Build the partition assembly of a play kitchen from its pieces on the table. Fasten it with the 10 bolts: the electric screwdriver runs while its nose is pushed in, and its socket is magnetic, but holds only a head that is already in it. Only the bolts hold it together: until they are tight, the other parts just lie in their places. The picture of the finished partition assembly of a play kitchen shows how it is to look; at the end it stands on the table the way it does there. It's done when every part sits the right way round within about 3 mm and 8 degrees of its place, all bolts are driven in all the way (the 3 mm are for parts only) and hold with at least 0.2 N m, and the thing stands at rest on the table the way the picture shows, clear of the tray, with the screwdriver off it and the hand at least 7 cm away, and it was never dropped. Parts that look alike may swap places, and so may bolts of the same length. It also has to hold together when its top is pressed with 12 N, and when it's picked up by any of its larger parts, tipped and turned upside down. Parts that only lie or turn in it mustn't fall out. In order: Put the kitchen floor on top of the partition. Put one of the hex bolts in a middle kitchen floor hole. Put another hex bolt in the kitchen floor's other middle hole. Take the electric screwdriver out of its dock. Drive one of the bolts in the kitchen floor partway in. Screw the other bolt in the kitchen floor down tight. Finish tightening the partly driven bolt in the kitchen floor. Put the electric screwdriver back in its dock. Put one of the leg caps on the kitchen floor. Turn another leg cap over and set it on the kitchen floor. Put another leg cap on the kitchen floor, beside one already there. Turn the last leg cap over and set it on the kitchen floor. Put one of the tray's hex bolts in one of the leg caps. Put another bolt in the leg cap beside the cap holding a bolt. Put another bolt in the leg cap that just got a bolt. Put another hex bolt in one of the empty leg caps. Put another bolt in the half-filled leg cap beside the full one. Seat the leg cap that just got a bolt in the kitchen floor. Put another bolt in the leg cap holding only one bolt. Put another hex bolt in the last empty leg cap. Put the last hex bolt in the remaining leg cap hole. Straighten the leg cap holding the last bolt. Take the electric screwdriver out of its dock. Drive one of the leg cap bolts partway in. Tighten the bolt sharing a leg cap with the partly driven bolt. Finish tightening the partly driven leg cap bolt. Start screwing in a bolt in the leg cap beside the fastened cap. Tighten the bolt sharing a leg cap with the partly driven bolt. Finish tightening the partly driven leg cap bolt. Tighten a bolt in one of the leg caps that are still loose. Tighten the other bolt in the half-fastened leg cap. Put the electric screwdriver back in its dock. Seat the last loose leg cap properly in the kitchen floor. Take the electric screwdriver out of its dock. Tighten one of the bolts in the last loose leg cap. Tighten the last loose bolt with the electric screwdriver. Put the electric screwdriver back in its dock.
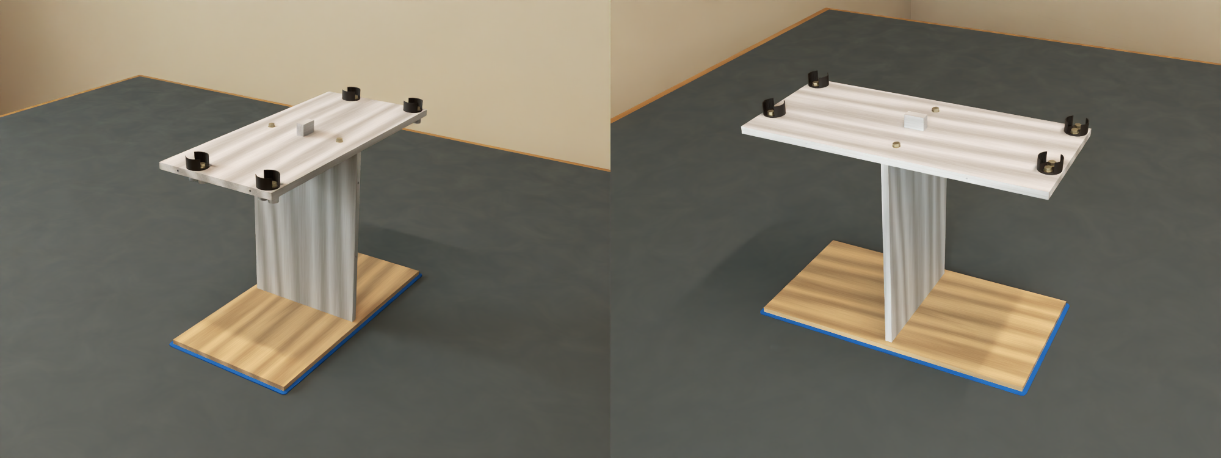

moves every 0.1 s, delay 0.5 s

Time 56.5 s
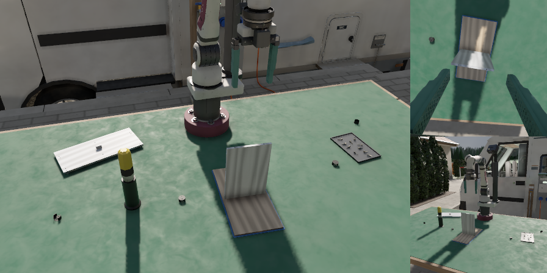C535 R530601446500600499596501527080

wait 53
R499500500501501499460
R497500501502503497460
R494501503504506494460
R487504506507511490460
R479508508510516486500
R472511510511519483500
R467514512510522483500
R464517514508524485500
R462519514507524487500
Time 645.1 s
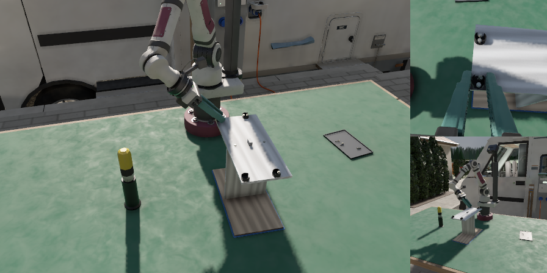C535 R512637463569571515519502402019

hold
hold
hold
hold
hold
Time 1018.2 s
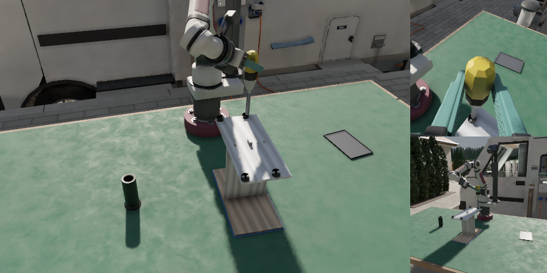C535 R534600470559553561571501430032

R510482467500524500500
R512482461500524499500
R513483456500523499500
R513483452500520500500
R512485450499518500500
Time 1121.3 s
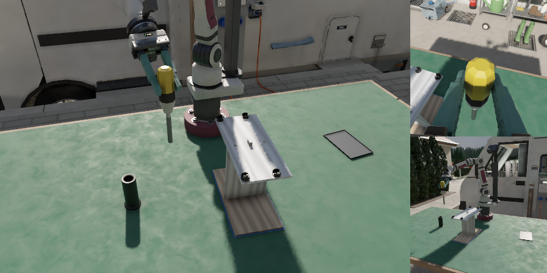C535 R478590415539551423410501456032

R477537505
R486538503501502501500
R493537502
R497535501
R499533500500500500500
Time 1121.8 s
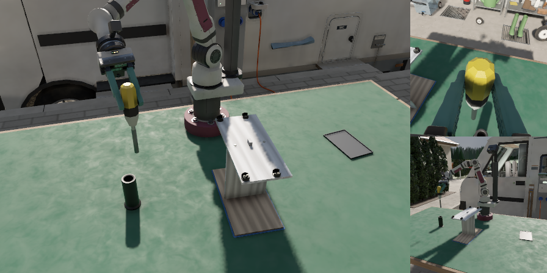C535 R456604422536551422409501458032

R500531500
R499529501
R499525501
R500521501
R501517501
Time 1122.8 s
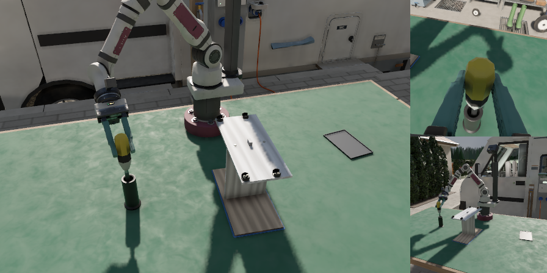C535 R449641423534551421408500460032

hold
hold
hold
hold
hold
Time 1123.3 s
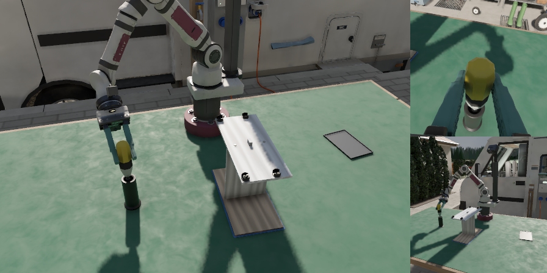C535 R449644423534551421408500460032

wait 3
R500501501
R500503501
R500505500
R501507500
R501508500
R500509500
R499508500
R500506501
R500503501
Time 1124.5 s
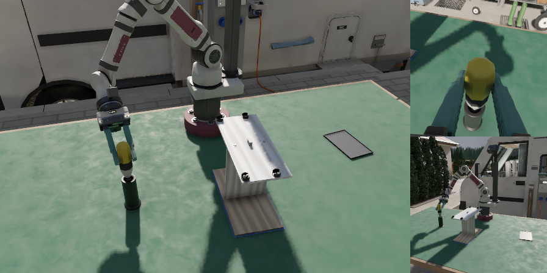C535 R449646423534551421408500460032

hold
hold
hold
hold
hold
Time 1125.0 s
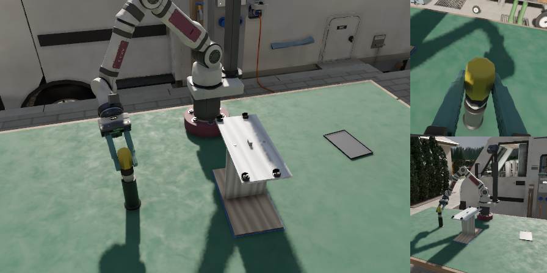C535 R450650423534551421408500460032

hold
hold
hold
hold
R500500500501500500517
hold
R500500500500500500500
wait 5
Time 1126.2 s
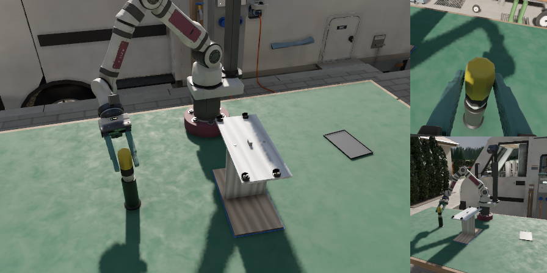C535 R449650423534552422408501460046

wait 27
R500499501
R499497502
R498493504
R497486507
R495481510
R494477513501499501500
R495475514502498502500
R499476512504496506500
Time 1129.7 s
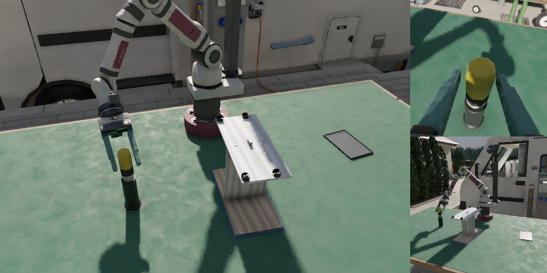C535 R449650424534551421408501460049

R504478508507494512479
R513480501510490518500
R521483495512487523500
R527485490512486527500
R532485486510485528500
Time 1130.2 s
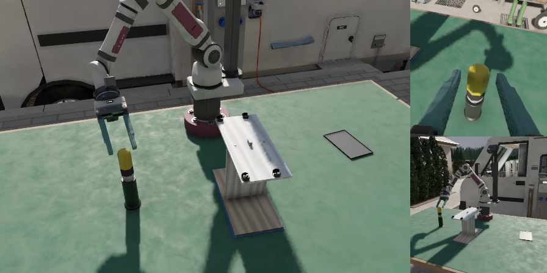C535 R447638430534554423409499459049

R535486483508484527500
R538488482505484526500
R542491481502484522500
R546495480500484516500
R548498480499485509500
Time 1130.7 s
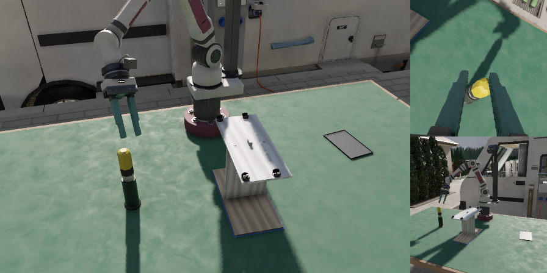C535 R455629429523576440422477441028

R550500480500486502500
R551502480502488493500
R551503480504489484500
R550503479507490477500
R548502479510492472500
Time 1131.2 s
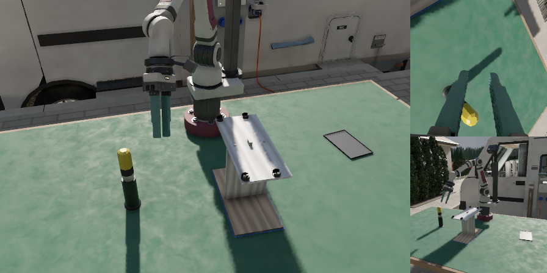C535 R479623418501586449461454420028

R544504482512493470500
R537506486513494471500
R528510490511495476500
R519514492508496481500
R512516495505498488500
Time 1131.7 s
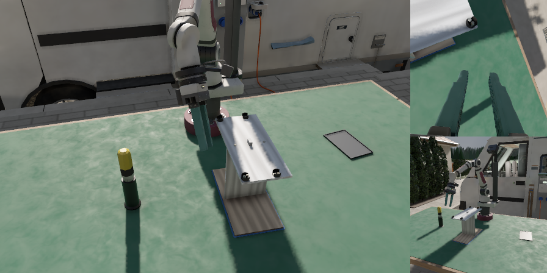C535 R503624408524587457470464411028

R507516497502499493500
R503512499501500497500
R501508500
hold
hold
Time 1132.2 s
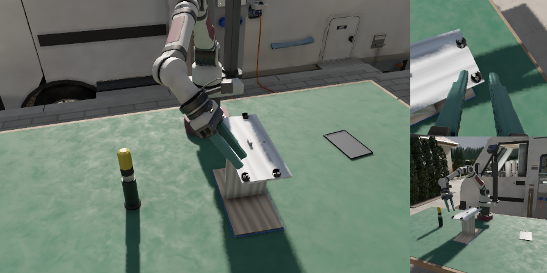C535 R522628401563575479471498404028

R500500500
hold
hold
hold
hold
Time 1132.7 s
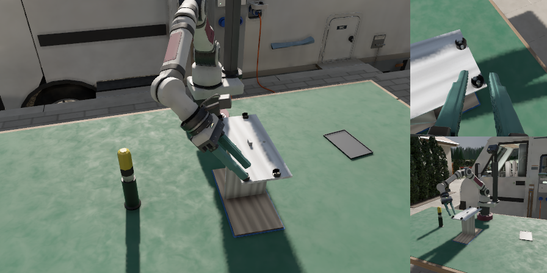C535 R524634401567572482472502404028

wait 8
R500501500
R502505500500499500500
R504508500
R503508500500499500500
R500506500
hold
hold
hold
hold
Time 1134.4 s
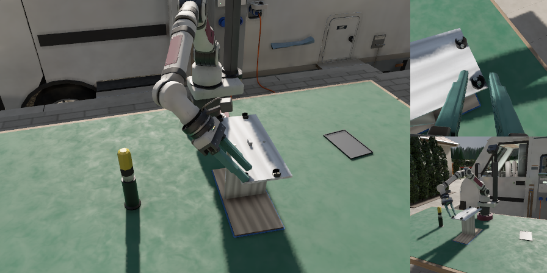C535 R525636401568571482473502404028

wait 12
R500500500500500500497
hold
R500500500500500500497
hold
R500500500500500500497
hold
R500500500500500500497
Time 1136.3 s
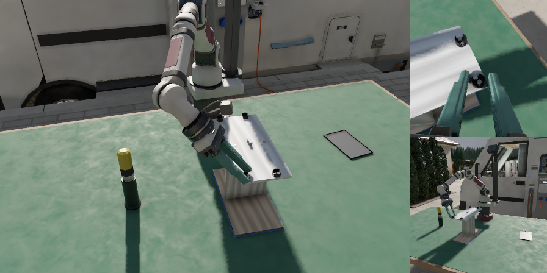C535 R525637401568572483473502404025

hold
hold
R500500500500500500497
hold
hold
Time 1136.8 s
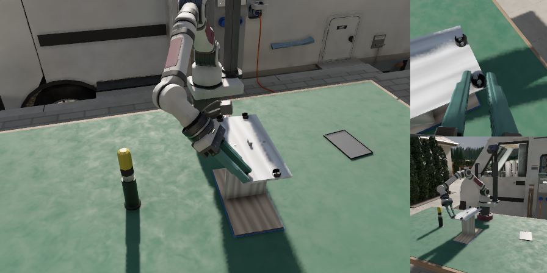C535 R525637401568572483473502404019

hold
hold
hold
hold
hold
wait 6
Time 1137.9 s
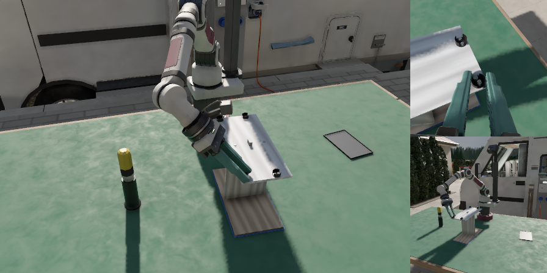C535 R525637401568572483473502404019

hold
hold
hold
hold
hold
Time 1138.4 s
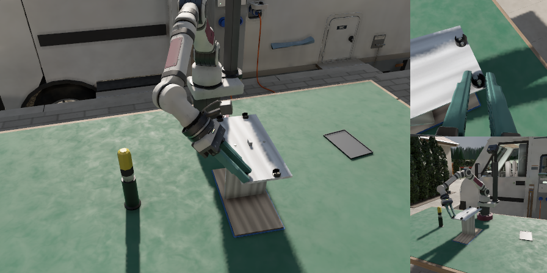C535 R525637401568572483473502404019

hold
hold
hold
hold
hold
hold
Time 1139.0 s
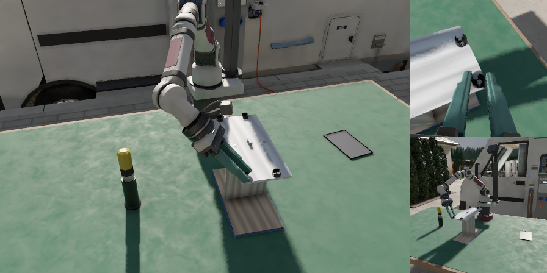C535 R525637401568572483473502404019

hold
hold
hold
hold
hold
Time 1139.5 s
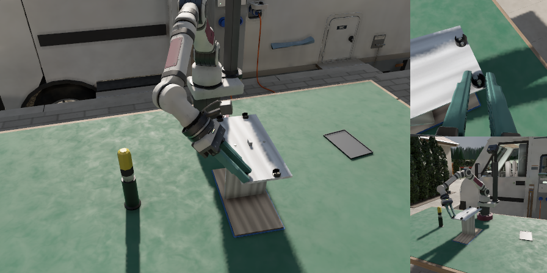C535 R525637401568572483473502404019

hold
hold
hold
hold
hold
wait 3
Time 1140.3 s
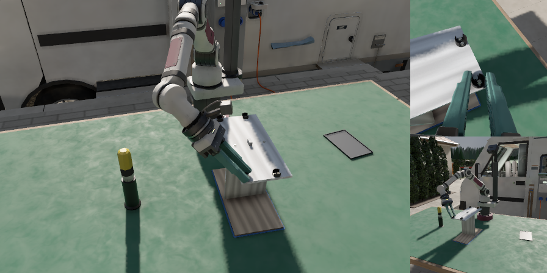C535 R525637401568572483473502404019

hold
hold
hold
hold
hold
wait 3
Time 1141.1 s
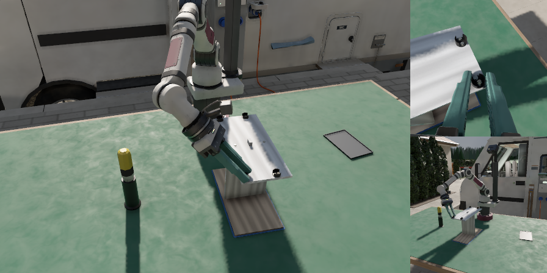C535 R525637401568572483473502404019

hold
R501499501
R501498501
R500498500
R500497500
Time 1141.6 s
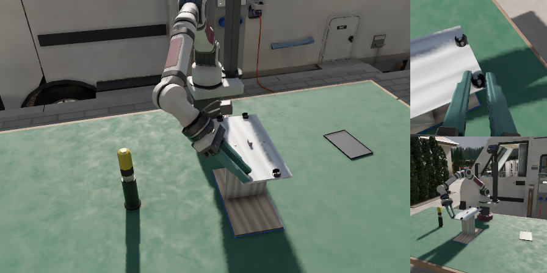C535 R525637401568572483473502404019

R500497500
R500498500
R500498500
R500498500
hold
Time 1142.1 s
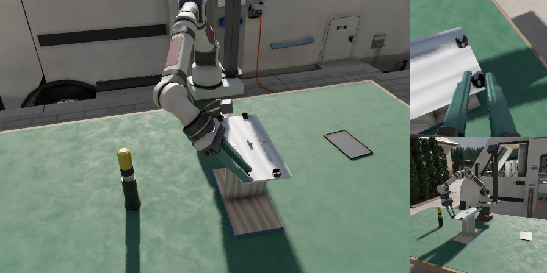C535 R525637401568572483473502404019

hold
hold
hold
hold
hold
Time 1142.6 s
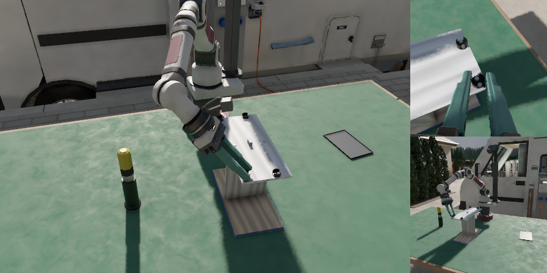C535 R525635401568572483473502404019

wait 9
R500500499501502500500
R500501498502505499500
R500501498502505499500
R499500499
hold
hold
hold
hold
hold
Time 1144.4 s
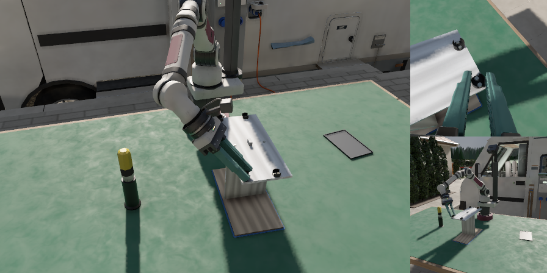C535 R525636400567571481468505405019

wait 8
R500500500499500500500
R500500500497500501500
R500500500497500502500
hold
hold
hold
hold
hold
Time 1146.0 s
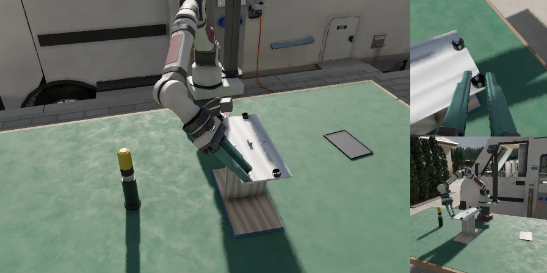C535 R525635400567571479468502405019

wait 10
R500500501500500501500
R500500501500500502500
hold
hold
hold
hold
hold
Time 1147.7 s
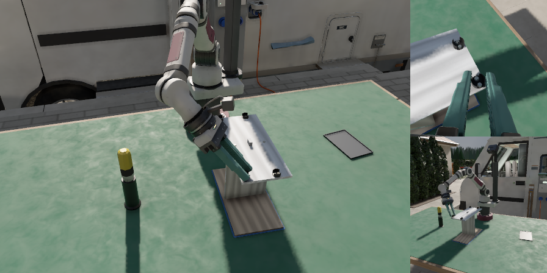C535 R525635400565572478468500405019

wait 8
R500500499
hold
hold
hold
hold
hold
hold
hold
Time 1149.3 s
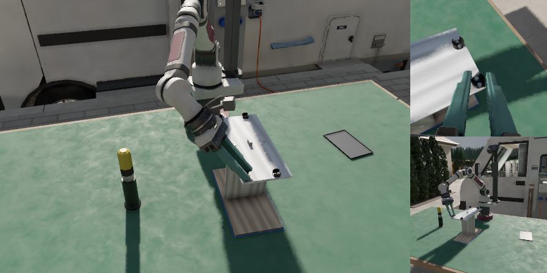C535 R525635400565573478468500405019

hold
hold
hold
hold
hold
hold
hold
R500503500
R500505500
R500504500
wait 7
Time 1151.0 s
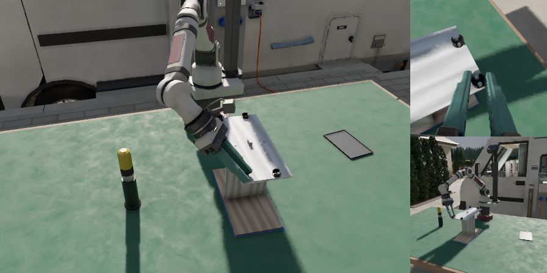C535 R525637400565573478468500405019

hold
hold
hold
hold
R500500500500500500510
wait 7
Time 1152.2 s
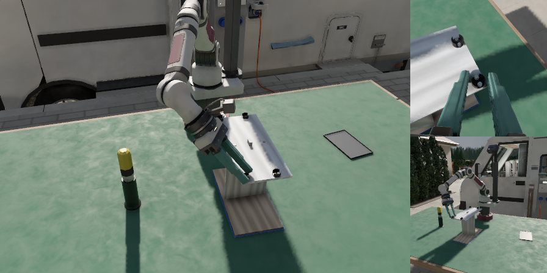C535 R525637400565573478468500405029

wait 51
R499498500
R499495500
R497491501
R493487503500500501521
R485483505498500503500
R478481508496499506500
R469481511494498510500
R460483514493498514500
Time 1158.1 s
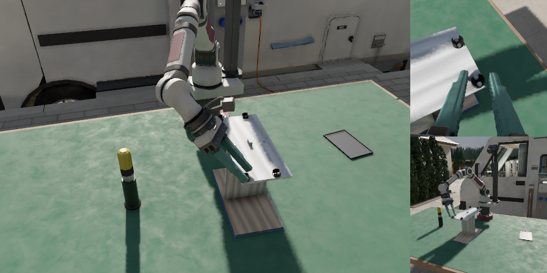C535 R524636400565573478468500405029

R454486517493497517500
R452488518493496518500
R450491518494496517500
R449494517496496516500
R449498518499496514500
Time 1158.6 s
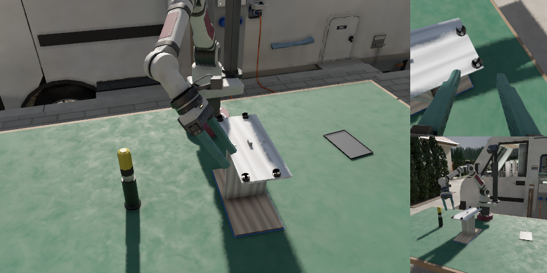C535 R512626404556578473470489405050

R449500519501496511500
R449503518502497508500
R450506518504498505500
R451509517506498500500
R453512516507499495500
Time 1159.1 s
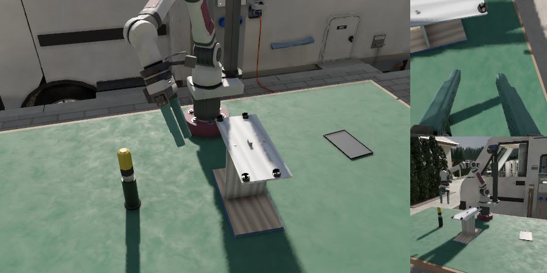C535 R486621414534588466482471406050

R455516515507501491500
R458519515506503486500
R463521514505505481500
R468521512504506478500
R474520510502507475500
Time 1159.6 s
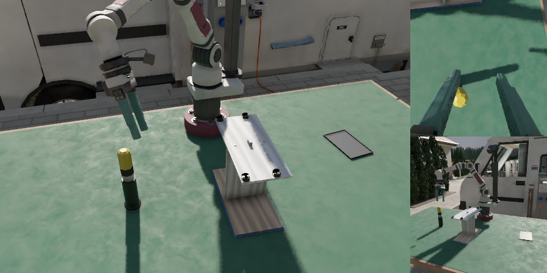C535 R459623423530592473488476404050

R481519507501508473500
R492518503499508476500
R502517500499507480500
R510514496499505486500
R514512494499503492500
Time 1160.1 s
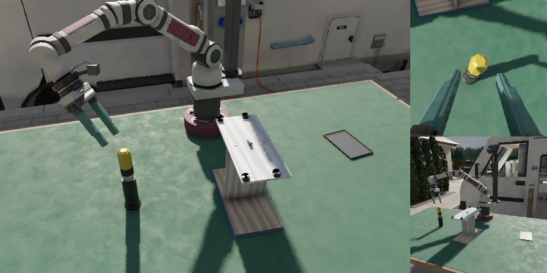C535 R439633430557580479476491403050

R513510495
R509506497
R504503498
R501501499
hold
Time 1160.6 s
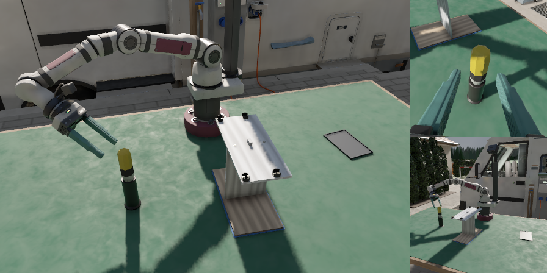C535 R439642431578555470464501407050

hold
hold
hold
hold
hold
hold
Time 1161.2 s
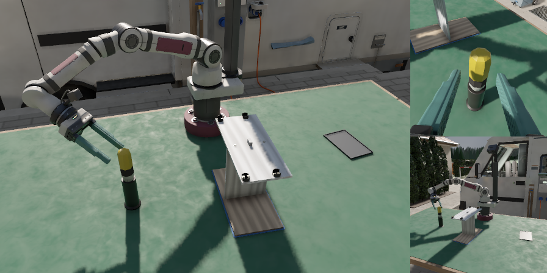C535 R442644429579554470463502407050

hold
R502501500
R506503498
R510506496
R515510494
R516512494
R515511494
R512508495
R507505497
R504503498
hold
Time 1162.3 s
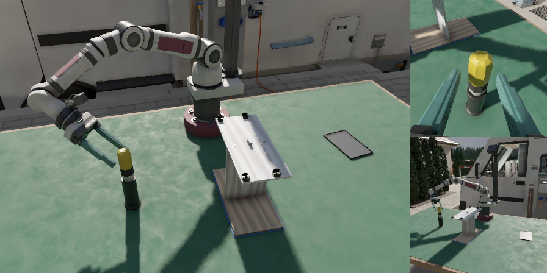C535 R447648427579554470463502407050

hold
R500500500500500500460
R500500500500500500460
R500500500500500500460
R500500500500500500461
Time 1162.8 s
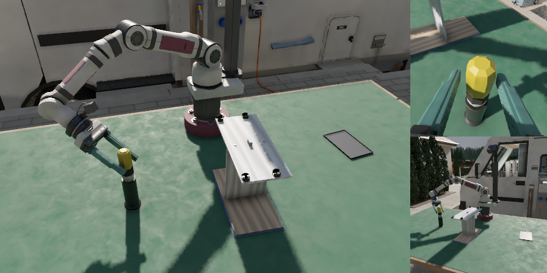C535 R452651426579554470463502407050

hold
hold
hold
hold
hold
